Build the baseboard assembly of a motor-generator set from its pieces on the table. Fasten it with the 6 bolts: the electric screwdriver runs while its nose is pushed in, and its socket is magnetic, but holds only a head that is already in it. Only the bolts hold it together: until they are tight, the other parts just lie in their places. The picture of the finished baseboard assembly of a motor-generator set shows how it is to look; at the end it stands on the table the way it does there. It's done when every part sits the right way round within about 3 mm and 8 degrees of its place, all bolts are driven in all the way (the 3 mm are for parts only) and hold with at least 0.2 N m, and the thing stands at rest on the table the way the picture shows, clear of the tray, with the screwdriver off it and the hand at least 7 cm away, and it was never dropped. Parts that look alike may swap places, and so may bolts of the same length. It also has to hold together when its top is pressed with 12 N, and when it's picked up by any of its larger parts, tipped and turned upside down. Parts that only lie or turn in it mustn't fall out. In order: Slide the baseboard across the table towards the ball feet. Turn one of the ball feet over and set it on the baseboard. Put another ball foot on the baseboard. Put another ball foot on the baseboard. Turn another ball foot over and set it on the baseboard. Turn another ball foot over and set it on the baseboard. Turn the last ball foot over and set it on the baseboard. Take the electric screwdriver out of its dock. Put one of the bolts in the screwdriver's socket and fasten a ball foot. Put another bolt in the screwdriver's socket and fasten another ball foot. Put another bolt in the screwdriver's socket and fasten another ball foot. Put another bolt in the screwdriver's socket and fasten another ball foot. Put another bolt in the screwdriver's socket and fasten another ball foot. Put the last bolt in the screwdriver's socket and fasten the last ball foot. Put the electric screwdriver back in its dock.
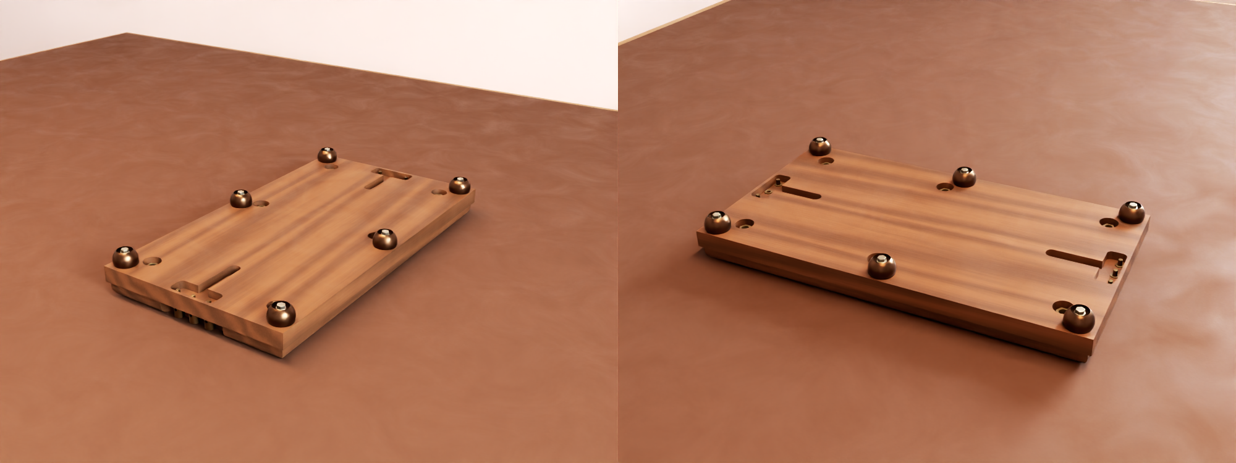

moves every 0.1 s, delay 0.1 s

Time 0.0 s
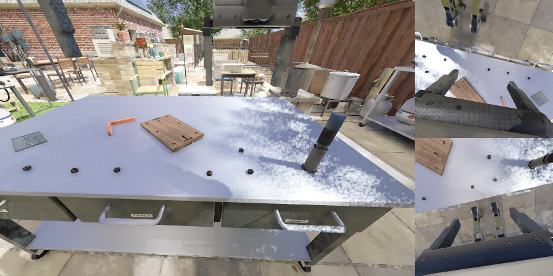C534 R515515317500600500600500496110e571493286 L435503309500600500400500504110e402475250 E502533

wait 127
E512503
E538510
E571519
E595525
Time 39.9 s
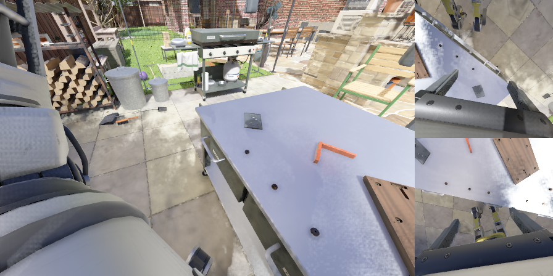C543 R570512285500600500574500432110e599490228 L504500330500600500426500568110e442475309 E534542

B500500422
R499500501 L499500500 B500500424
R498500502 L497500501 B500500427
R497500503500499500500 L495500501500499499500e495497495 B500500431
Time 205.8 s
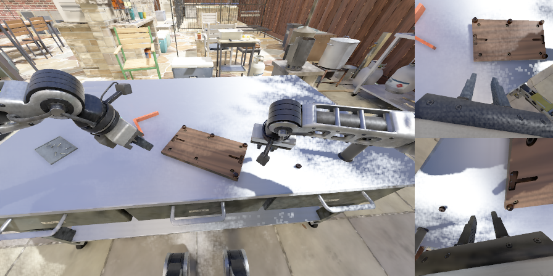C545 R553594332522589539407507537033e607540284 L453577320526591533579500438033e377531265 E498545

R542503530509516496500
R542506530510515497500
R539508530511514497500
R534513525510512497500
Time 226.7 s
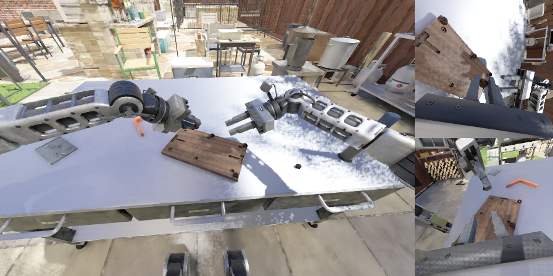C546 R519578336414550488482493598033e607550282 L485577340554574540581441498019e391537284 E498545

R533511490505500467500 L454534501496507531500
R534511490505500467500 L456535500495507530500
R534512490505501467500 L461534499494506527500
R534512491505501467500 L469531500495505521500
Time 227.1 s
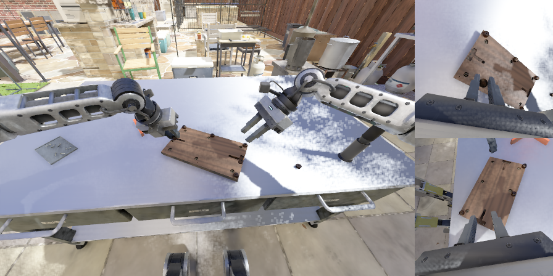C545 R532582332444582493481495598033e610541281 L467590340523592532597479492019e393535285 E498545

R534512491505501467500 L479526501496503513500e506501505
R534511489505501467500 L490519500498502506500
R534512488505500467500 L497510500
R534513488505500467500 L499504500
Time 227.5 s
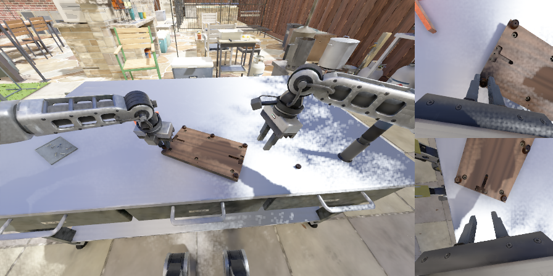C545 R549588327497600502481498598033e609535283 L457602340503597525599500487019e396536288 E498545

R535512489505501467500 L500501500
R536511488505501467500
R535511489505500469500e489495511
R532514493504500475500
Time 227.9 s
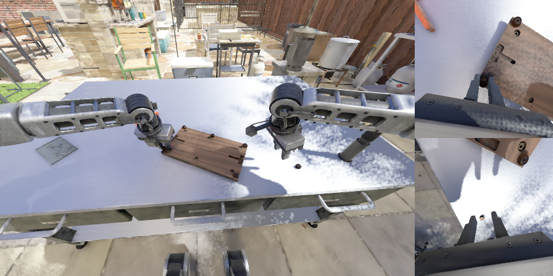C545 R565593321545589509481499598033e605534287 L457603340503597526599500487019e396537287 E498545

R526515497502501483500
R517514498500501492500
R509510499500500497500
hold
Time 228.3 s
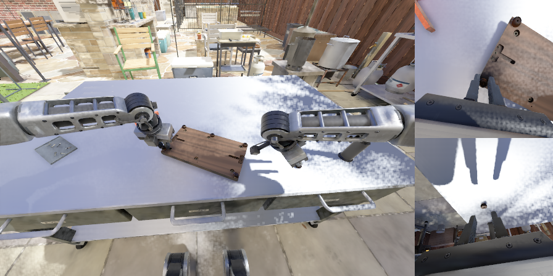C546 R575598320563577511482500598033e604535288 L457602340503597526599500487019e396536287 E498545

hold
R500500500
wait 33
L499502500
L499503499
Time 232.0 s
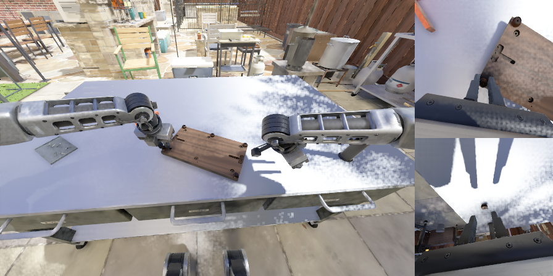C546 R576599320563577511482500598033e605535288 L457602340503597526599500487019e396536287 E498545

L499504499
L500505500
L501505500
L501504500
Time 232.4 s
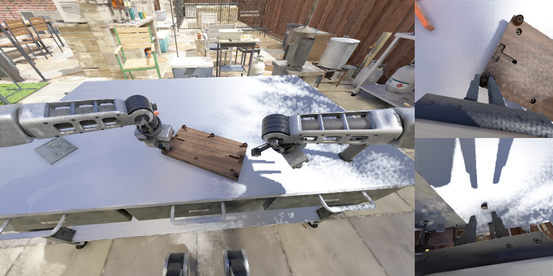C545 R576599320563577511482500598033e605535288 L457604340503597526599500487019e395537287 E498545

L500504500
L500500500
hold
hold
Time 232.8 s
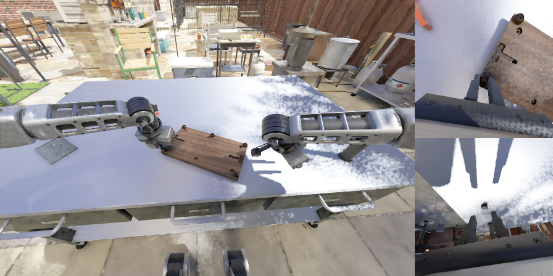C545 R576599320563577511482500598033e605535288 L457605340503597526599500487019e396537287 E498545

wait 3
L500500500500500500515
L500500500500500500514
hold
hold
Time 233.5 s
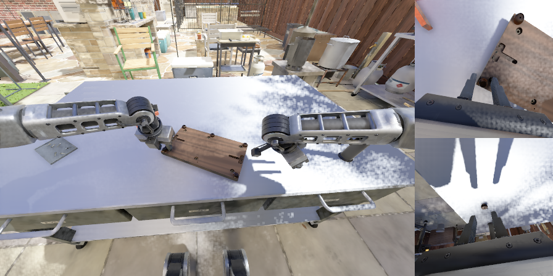C546 R576599320563577511482500598033e605535288 L457605340503597526599500487033e396537287 E498545

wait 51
R503501500
R506503501
R509506501
R510508502
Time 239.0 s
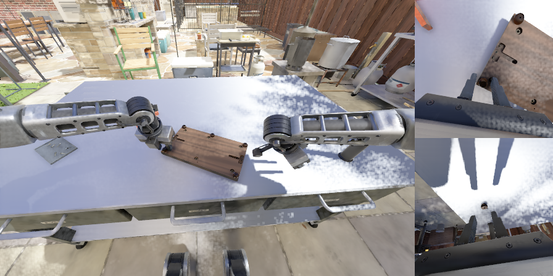C546 R578600320563577511482500598033e606536286 L457605340503597526599500487033e396537287 E498545

R510508503
R510508503
R511508502
R512507502
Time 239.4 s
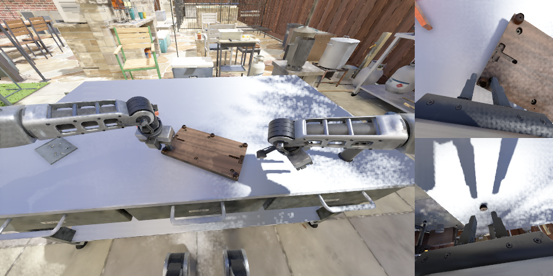C546 R583604321563576511482500598033e608537284 L457605340503597526599500487033e396537287 E498545

R510508502
R508510502
R504511501
R502510500
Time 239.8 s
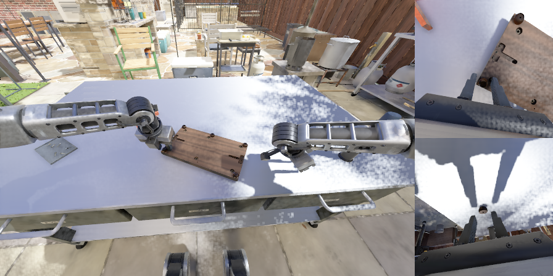C546 R586607322563577511482500598033e609538283 L457605340503597526599500487033e396537287 E498545

R500506500
hold
hold
R500500500500500500496
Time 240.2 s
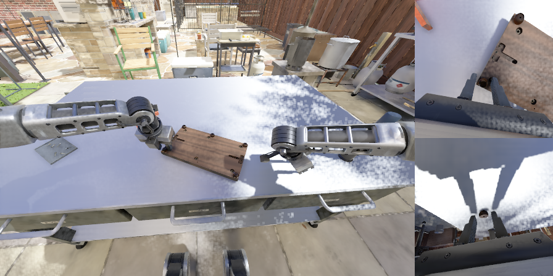C545 R586610322563576511482500598033e609539283 L457605340503597526599500487033e396537287 E498545

hold
R500500500500500500496
hold
R500500500500500500496
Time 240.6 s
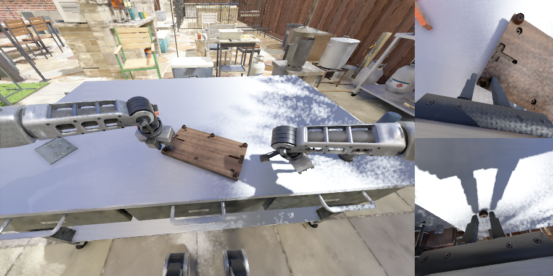C546 R586610322563576511482500598025e609539283 L457605340503597526599500487033e396537287 E498545

hold
R500500500500500500496
hold
R500500500500500500496
